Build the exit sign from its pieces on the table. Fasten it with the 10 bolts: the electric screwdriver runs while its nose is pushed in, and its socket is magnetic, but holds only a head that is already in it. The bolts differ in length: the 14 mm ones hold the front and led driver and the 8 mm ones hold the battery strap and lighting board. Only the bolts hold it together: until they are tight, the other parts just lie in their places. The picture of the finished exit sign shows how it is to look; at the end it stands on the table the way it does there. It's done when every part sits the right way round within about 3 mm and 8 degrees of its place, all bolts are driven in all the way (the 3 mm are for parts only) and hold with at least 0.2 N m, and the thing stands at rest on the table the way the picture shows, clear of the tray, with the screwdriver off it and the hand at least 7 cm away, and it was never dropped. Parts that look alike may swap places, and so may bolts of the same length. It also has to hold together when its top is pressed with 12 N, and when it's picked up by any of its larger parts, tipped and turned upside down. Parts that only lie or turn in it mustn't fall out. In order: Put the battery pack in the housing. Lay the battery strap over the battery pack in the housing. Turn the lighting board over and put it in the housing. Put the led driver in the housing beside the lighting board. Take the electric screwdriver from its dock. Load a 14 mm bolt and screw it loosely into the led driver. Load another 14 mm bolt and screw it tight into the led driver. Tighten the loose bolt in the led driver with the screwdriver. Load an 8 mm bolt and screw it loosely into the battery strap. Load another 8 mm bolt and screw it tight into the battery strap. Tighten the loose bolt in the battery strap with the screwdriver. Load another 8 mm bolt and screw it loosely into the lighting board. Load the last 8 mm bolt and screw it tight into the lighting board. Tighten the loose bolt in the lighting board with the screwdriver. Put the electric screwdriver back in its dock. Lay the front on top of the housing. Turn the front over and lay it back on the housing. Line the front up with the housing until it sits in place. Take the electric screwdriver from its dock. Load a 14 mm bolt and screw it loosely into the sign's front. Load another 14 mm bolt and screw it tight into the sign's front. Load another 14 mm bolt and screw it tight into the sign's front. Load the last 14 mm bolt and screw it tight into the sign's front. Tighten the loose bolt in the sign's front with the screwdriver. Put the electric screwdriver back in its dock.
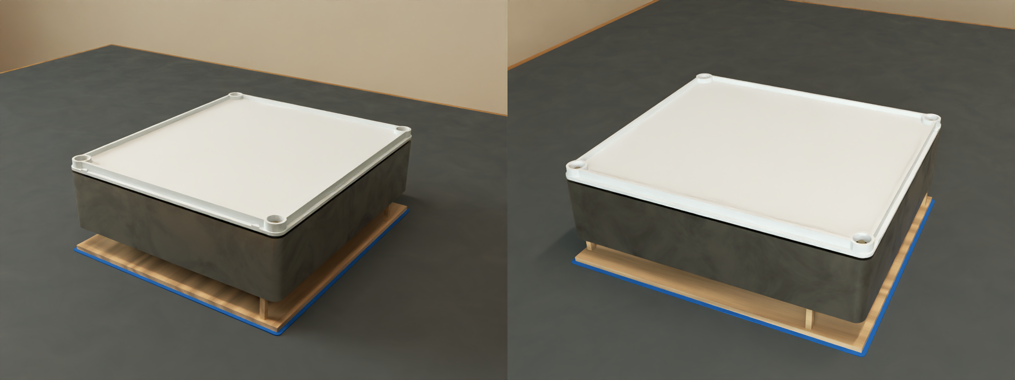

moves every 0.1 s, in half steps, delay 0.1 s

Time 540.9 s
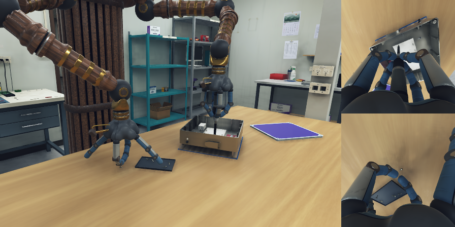C514 R456602454500600500515500599006t500487663i646500657m500513663r354500657e380468422 L554563502501600500400501499022t500520677i519499677m501478677r476500679e571437588

R493522505498504500500 Lt499479487r540498470
R496516503 Lt499479487
R498510502500502500500 Lt499479487
R498506502 Lt499479487r539497471
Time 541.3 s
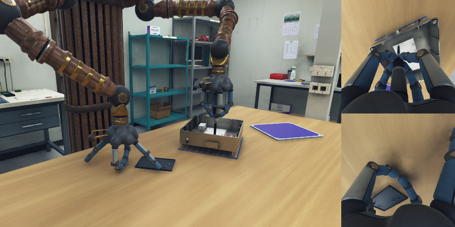C514 R455607455500600500517500599006t500487663i646500657m500513663r354500657e380472423 L554563502501600500400501499022t500520677i519499677m501478677r476501679e571437588

Lt499479487
Lt499479487
Lt499479487r540498470
Lt499479487
Rm500501501 Lt499479487
Rt500499501 Lt499479487r539497471
Lt499479487
Lt499479487
Rt500504501m500496501 Lt499479487
Lt499479487r540498470
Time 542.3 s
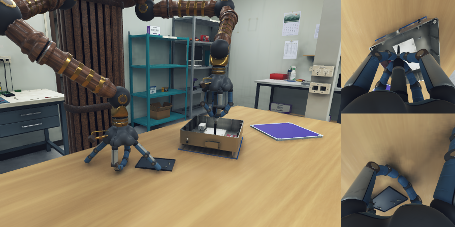C514 R455608455500600500518500598005t500488662i646500657m500512662r354500657e380473423 L554563502501600500400501499022t500520677i519499677m501478677r476500679e571437588

Rt500505500m500495500 Lt499479487
Rt500501499i499500501m500498499r501500501 Lt499479487
R500500502t500502498i495500505m500497497r505500505 Lt499479487r539497471
R498498502i493500506m500497498r507500506 Lt499479487
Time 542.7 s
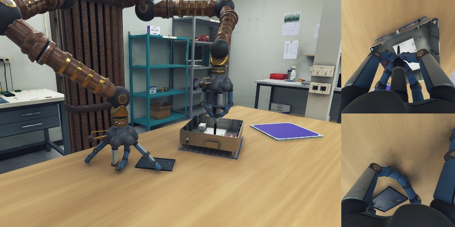C514 R455608455499600500518500598000t500492662i646500657m500508662r354500658e380473423 L554563502501600500400501499022t500520677i519499677m501478677r476501679e571437588

R498492502i492500506r508500506 Lt499479487
R498486502i495500504r505500504 Lt499479487
R500484502i494500505r506500505 Lt499479487
R500486500i493500505r507500505 Lt499479487
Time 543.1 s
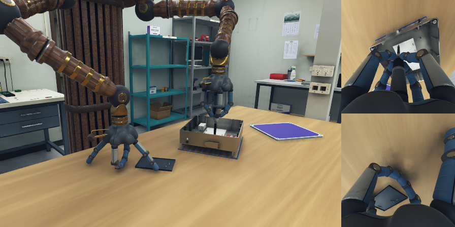C514 R455606455500600500518500598000t500492662i638500664m500507662r362500664e379472423 L554563502501600500400501499022t500520677i519499677m501478677r476500679e571437588

R500488500i496500503r504500503 Lt499479487
Ri499500500r500500499 Lt499479487
Ri499500500r501500500 Lt499479487
Rr502500501 Lt499479487
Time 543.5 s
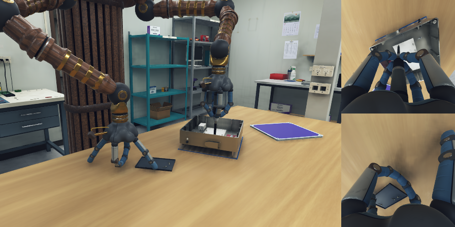C514 R455605455499600500518500598000t500492662i633500668m500507662r367500667e379471422 L554563502501600500400501499022t500520677i519499677m501478677r476500679e571437588

Ri498500501 Lt499479487
Lt499479487
Rr501500501 Lt499479487
Lt499479487
Lt499479487
Lt499479487
Lt499479487
Lt499479487
Lt499479487
Lt499479487
Lt499479487
Lt499479487
Lt499479487
Lt499479487
Lt499479487
Lt499479487
Lt499479487
Lt499479487
Lt499479487
Lt499479487
Lt499479487
R500494502 Lt499479487
R498486500 Lt499479487
R498472500 Lt499479487
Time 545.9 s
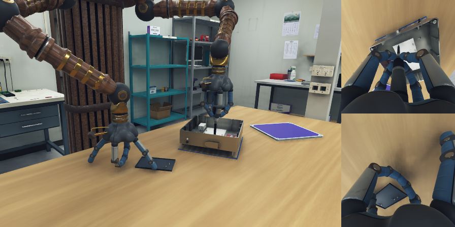C514 R455604455499600500518500598000t500492662i631500669m500507662r369500669e379471422 L554563502501600500400501499022t500520677i519499677m501478677r476500679e571437588

R500452502500502498500 Lt499479487
R503430504504506499500e490456487 Lt499479487i474499483
R509422511510514497500 L500492502t499479487
R516434514517526496500 L500480502t499479487
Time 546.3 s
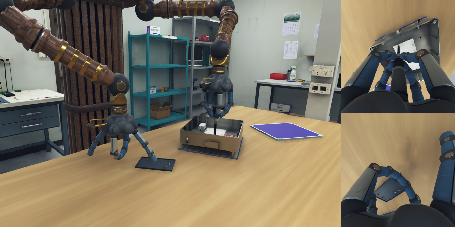C514 R455594455501600501520499598000t500492662i631500669m500507662r369500669e376464420 L554563502501600500400501499022t500520677i519499677m501478677r476500679e571437588

R524450517521534495500 L500462502t499479487
R529466522525540493500 L496444501500496500500t499479487e501466504
R529474526527544493500 L489434505499490504500t499479487
R527478526529544494500 L478434511498480512500t499479487e505472525
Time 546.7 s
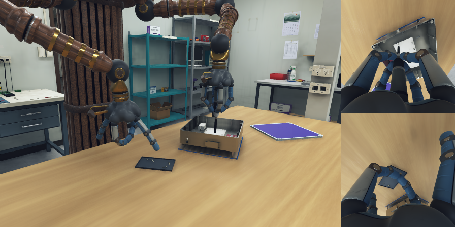C514 R461583460506599515543484589000t500492662i631500669m500507662r369500669e369462421 L554556502501600500400501498022t500520677i519499677m501478677r476500679e572432590

R527480528529542492500 L471446518498470518500t499479487
R531474526527542491500 L465458520495462522500t499479487
R531476528529542496500e470542514 L459470521497456524500t499479487e508510547
R531478528531542498500m500498499 L459476523497454526500t499479487
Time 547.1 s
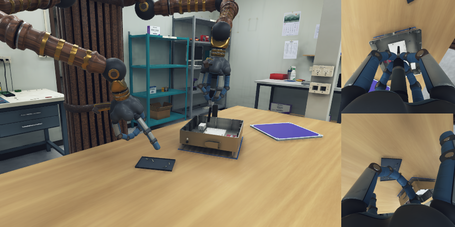C514 R467578466519593532568464564000t500492662i631500669m500507662r369500669e360470424 L547544504490599497403489477022t500520677i519499677m501478677r476500679e573428599

R528478530533542498500 L459476523495454526500t499479487e507516557
R526476530533540498500 L458476525495456526500t499479487
R526478532534538500500t500502499 L454478526497456526500t499479487e502518561
R526478532536536503500e485550520 L456478527496454528500t499479487
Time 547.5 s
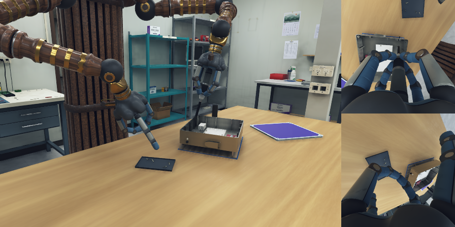C514 R475572472532584545583453530000t500492662i631500669m500507662r369500669e354479429 L537539508474596487420472446022t500520677i519499677m501478677r476500679e574430612

R526476530538534503500 L459474523495454526500t499479487
R529472528540532505500 L461474521495454526500t499479487
R528476530541530507500 L457478519495456526500t499479487e494516558
R528476530541530507500 L454476510495460524500t499479487
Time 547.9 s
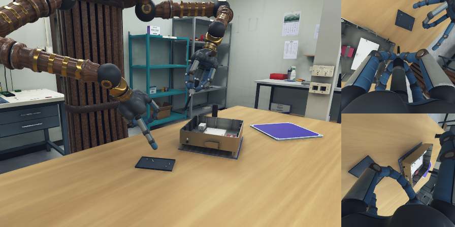C514 R481567479542570557588453492000t500492662i631500669m500507662r369500669e351489434 L528534513464589473451457424022t500520677i519499677m501478677r476500679e574432627

R525480527539528507500 L454478500498468518500t499479487
R519484521534524504500e497536526 L459484489498482512500t499479487
R514486518528520504500 L464486481499492506500t499479487e504482470
R514486518528518506500 L465488475499494504500t499479487e501424434
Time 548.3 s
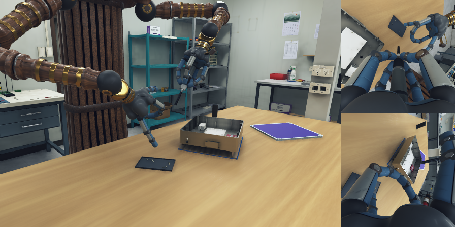C514 R487562485552555566586465462000t500492662i631500669m500507662r369500669e349497440 L518530512460583461476450417022t500520677i519499677m501478677r476500679e573433633

R519484521533522506500 L463490471t499479487e493382398
R521482523534522504500 L464490467t499479487e484390391
R516486516524518503500 L470488470t499479487e481420411
R511496511516512502500 L476494481t499479487e484456437
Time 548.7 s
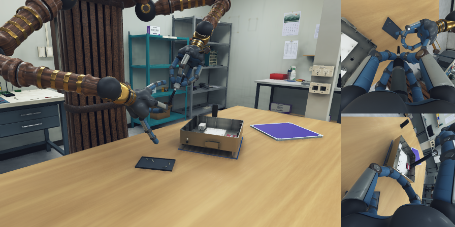C514 R492558489560542568579481442000t500492662i631500669m500507662r369500669e348504445 L511528505459582460480449416022t500520677i519499677m501478677r476500679e572411614

L487496490t499479487
R501498504 L494496497t499479487e496494481
R501498506 L496498501t499479487
Lt499479487
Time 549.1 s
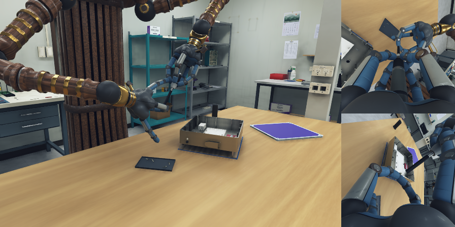C514 R494557490563537568576486437000t500492662i631499669m500507662r369500669e347507448 L508528502459582460480450416022t500520677i519499677m501478677r476500679e569404604

Lt499479487
Lt499479487r539498472
Lt499479487
Lt499479487
Lt499479487
Lt499479487
Lt499479487r538499472
Lt499479487
Lt499479487m494533476
Lt499479487m494534476
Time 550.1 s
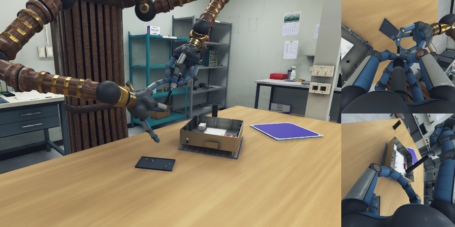C514 R494557490563536568576486437000t500492662i631499669m500507662r369500669e347508449 L508528502459582460479449416022t500520677i519499677m501478677r476500679e569404604

L496500501498502498500t499479487
L494504501497506496500t499479487
L494508503495510493500t499479487
L492512503493514491500t499479487m493534475
L492512503493512493500t499479487
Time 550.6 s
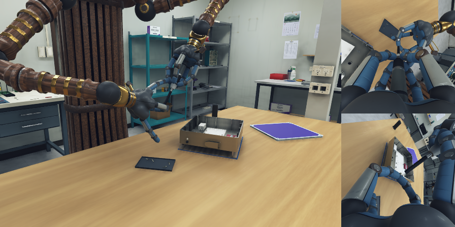C514 R494557491563536568576486437000t500492662i629498670m500507662r369500669e347508449 L507529502460582460474448418022t500520677i519499677m501478677r476500679e569404603

L492510501497508496500t499479487
R500498502 L494508501t499479487
L496506499t499479487
L496504499t499479487
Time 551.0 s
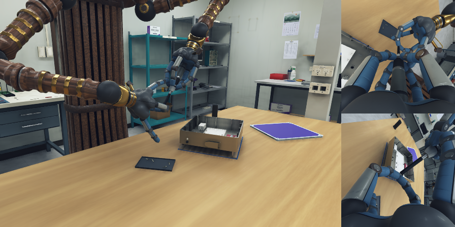C514 R494557491563537568576486437000t500492662i630500669m499507662r369500669e348507448 L506531502460583461467447422022t500520677i519499677m501478677r476501679e569405601

L496504499t499479487
L496502501t499479487
Lt499479487
L497498504496504497500t499479487
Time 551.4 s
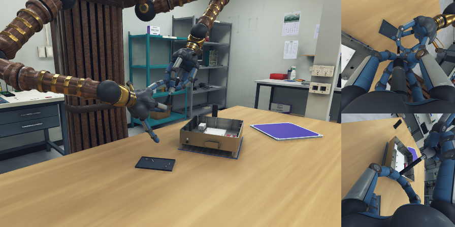C514 R494557490563538568576486437000t500492662i630500669m499507663r369500669e347507448 L506532502460583460467447422022t500520677i519499677m501478677r476501679e569404600

L498496502495510495500t499479487
R499496504 L498496502493516493500t499479487
L498498502489520491500t499479487r539498472
L496502501489518491500t499479487
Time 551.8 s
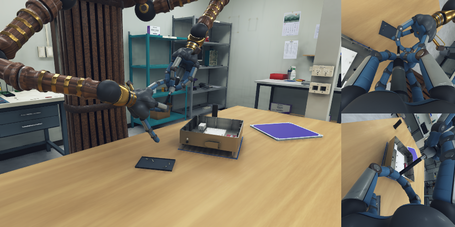C514 R494557491563538568576486437000t500492662i630500669m499507663r369500669e347507447 L506532502460583460460446426022t500520677i519499677m501478677r476501679e569406601

Rm502497498 L496504499495512493500t499479487
L494506497498506498500t499479487
L494508497498502500500t499479487
L494508499t499479487m494534476
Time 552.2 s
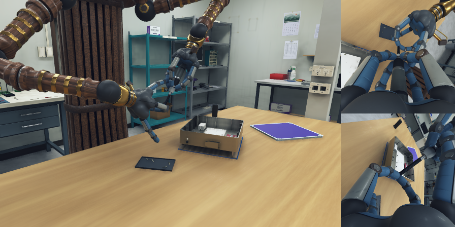C514 R494557490563538568576486437000t500492662i630500669m499507663r369500669e347507447 L505532501460583461450445433022t500520677i519499677m501478677r476501679e570407601

L492508499t499479487i474500483
Lt499479487
L496504501t499479487
L497498504t499479487
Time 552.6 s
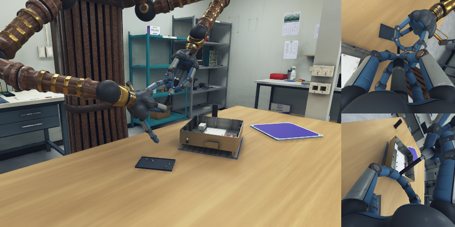C514 R493558490563538568576486437000t500492662i630500669m499508663r369500669e347507448 L505533501460583460450444434022t500520677i519499677m501478677r476501679e570407600

L499492506t499479487
L503486508t499479487
L505482509t499479487r538497472
L505482509t499479487
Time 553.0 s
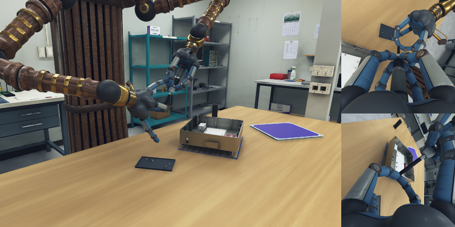C514 R494557491563538568576486437000t500492662i630500669m500508663r369500669e347507448 L506532502460583460450444434022t500520677i519499677m501478677r476501679e570407603

Rm500497497 L503484508t499479487
Rm499498498 L501490506t499479487r539497472
R498500502 L500494502t499479487
Rm499498499 Lt499479487
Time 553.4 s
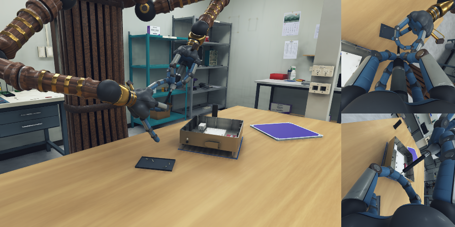C514 R494557491563538568576486437000t500493662i630500669m501506662r369500669e348507447 L507529503460583460450444434022t500520677i519499677m501478677r476500679e570407606

R500500502 Lt499479487
Lt499479487
Lt499479487
Lt499479487
Lt499479487m494535475
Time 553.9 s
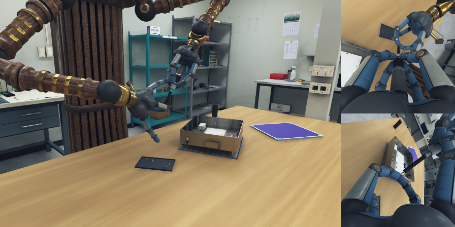C514 R494557491563538568576486437000t500493662i630500669m501506662r369500669e348507448 L507529503460583460450444434022t500520677i519499677m501478677r476500679e570407606

Lt499479487
Lt499479487
Lt499479487
Lt499479487
Lt499479487
Lt499479487
Lt499479487
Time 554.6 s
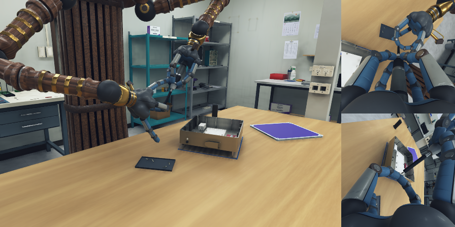C514 R494557491563538568576486437000t500493662i630500669m501506662r369500669e348507448 L507529503460583460450444434022t500520677i519499677m501478677r476500679e570407606

Lt499479487i474501482
Lt499479487
Lt499479487
Lt499479487
Lt499479487
Lt499479487
Lt499479487
Lt499479487
Lt499479487
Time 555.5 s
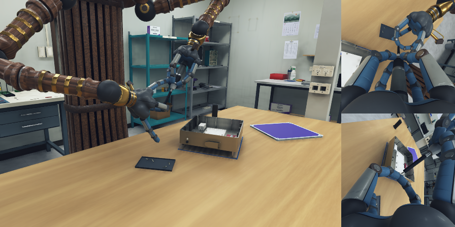C514 R494557491563538568576486437000t500493662i630500669m501506662r369500669e348507448 L507529503460583460450444434022t500520677i519499677m501478677r476500679e570407606

Lt499479487
R498498502 L499498504t499479487
R496496499496500503500t500495501i504500498m499504500r496500497 L508498513t499479487
R493494495491500509500t500486501i510500493m499515501r489500492 L519502525500502498500t499479487e505512527
R487494490484500516500t500485500i513500490m499522502r486500489 L539506541503508494500t499479487
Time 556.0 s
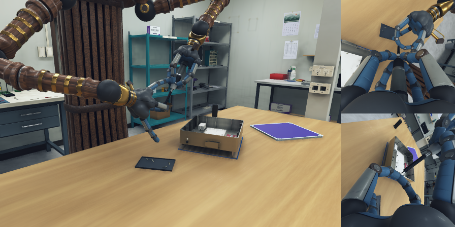C514 R494557490563539567576486437000t500492662i631500668m501507662r369500669e348506446 L508529504460583460450444434022t500520677i519499677m501478677r476500679e571407608

R484496486479500519500t500483500i511500491m500519501r488500491 L555510554504516488500t499479487
R484492484477500523500i507500494 L567516559506524483500t499479487
R482490484475500525500 L569522559509532479500t499479487e500508528
R482492482473500525500 L571520560509538475500t499479487
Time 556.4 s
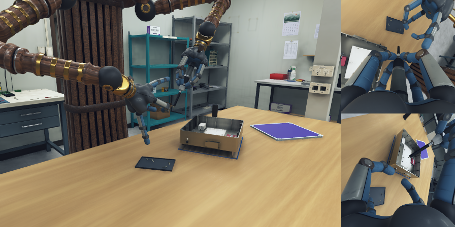C514 R490557487556557560578489438036t500472662i644500659m500528663r355500658e351489434 L519532515463587467438450439022t500520677i519499677m501478677r476500679e572411620

R482496482473500525500m500501500 L569516561512540473500t499479487
R480492483473498525500e564398456 L570516564512538471500t499479487e500504518
R480490485475498525500 L572518564512538471500t499479487r538497472
R482492485475500525500 L575518562510540473500t499479487
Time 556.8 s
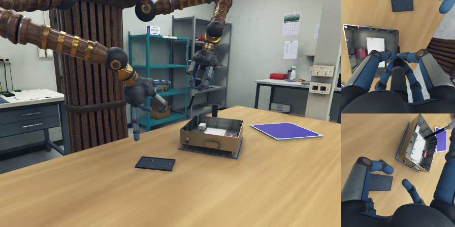C514 R486556482543577546580491441040t500470663i646500657m500530663r354500657e362465422 L535537528473595483415468457022t500520677i519499677m501478677r476500679e571410625

R480494483472500527500 L573518558510540473500t499479487i474500482e502510512
R480494481472500527500 L569520557512538471500t499479487
R482496482473500525500 L563526557512534473500t499479487e502518512
R482496484473500525500e579446496 L549536543509526479500t499479487e506542517
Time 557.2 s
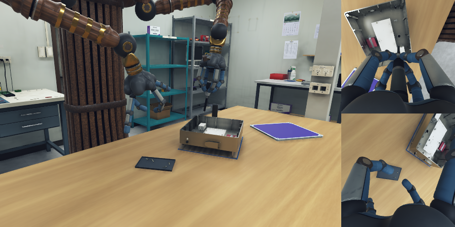C514 R482556477527592529581494442040t500470663i646500657m500530663r354500657e375449418 L552542542489599496402489484022t500520677i519499677m501478677r476500679e571410629

R482494485474500527500 L531546526506518487500t499479487
R482496485475500525500 L516552514503510492500t499479487r539497472
R479498487477500523500 L505556505501504494500t499479487
R483496490482498518500 L498554500t499479487e507542479
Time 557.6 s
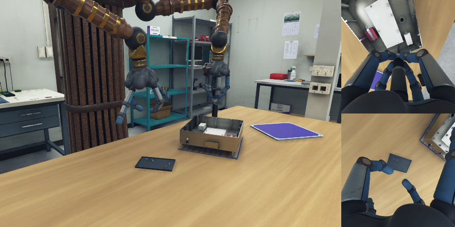C514 R477555472509599510582498443040t500470663i646500657m500530663r354500657e391438418 L560552549499600501400499498022t500520677i519499677m501478677r476500679e572419632

R489496492488498513500e545480508 L494550499t499479487r538497472
L496536499t499479487
L496520501t499479487
L496508501t499479487
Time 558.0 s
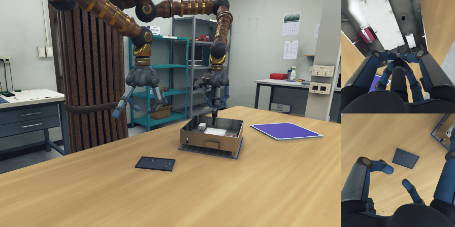C514 R475555470500600500582500443040t500470663i646500657m500530663r354500657e399433419 L561564549500600501400500498022t500520677i519499677m501478677r476500679e573428629

Lt499479487i474500483
Lt499479487
Lt499479487
Lt499479487
Lt499479487
Lt499479487
Lt499479487
Lt499479487
Lt499479487
Lt499479487
Lt499479487
Lt499479487
Lt499479487
Lt499479487
Lt499479487
Lt499479487
Lt499479487
Lt499479487
Lt499479487
Lt499479487
Lt499479487
Lt499479487
Lt499479487
Lt499479487
Lt499479487
Lt499479487
Lt499479487
Lt499479487
Lt499479487
L496498501t499479487
L496500501498500500500t499479487
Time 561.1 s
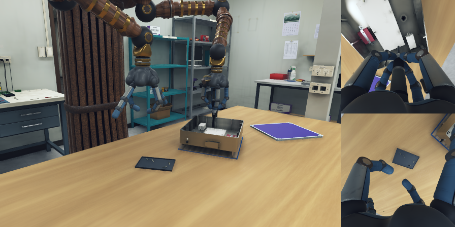C514 R475555470500600500582500443040t500470663i646500657m500530663r354500657e400433419 L560565549500600501400500498022t500520677i519499677m501478677r476500679e574429629

L496502501t499479487
L496500501t499479487
L496498501500500498500t499479487
Lt499479487
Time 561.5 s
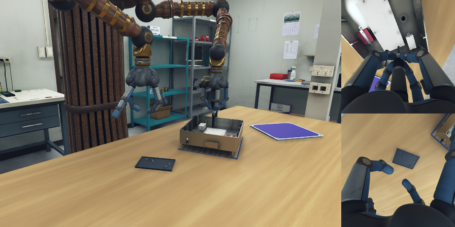C514 R475555470500600500582500443040t500470663i646500657m500530663r354500657e400433419 L560566549500600500400500498022t500520677i519499677m501478677r476500679e573430629

Lt499479487
Lt499479487
Lt499479487
Lt499479487
Lt499479487
Lt499479487r538496472
Lt499479487
Lt499479487
Lt499479487
Lt499479487
Lt499479487
Lt499479487
Lt499479487
Lt499479487
L498498500t499479487
Lt499479487
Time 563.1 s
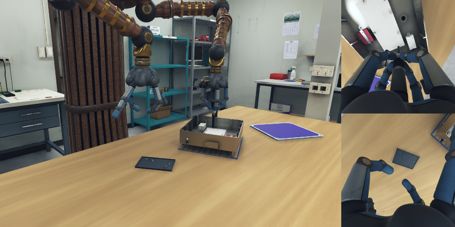C514 R475555470500600500582500443040t500470663i646500657m500530663r354500657e400433419 L560566549501600500400501498022t500520677i519499677m501478677r476500679e573430629

L498500500t499479487
L498500500t498479487
L498502500t498479487
Lt498479487
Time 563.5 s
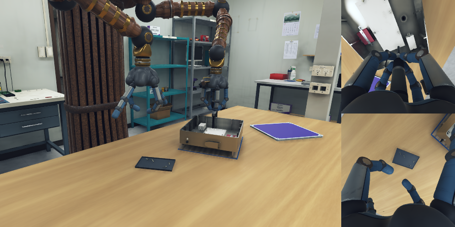C514 R475555470500600500582500443040t500470663i646500657m500530663r354500657e400433419 L560567549501600500400501498022t500520677i519499677m501478677r476500679e574430629

L500500502t498479487m495534476
Lt498479487
Lt498479487m494535475
Lt498479487
Lt498479487
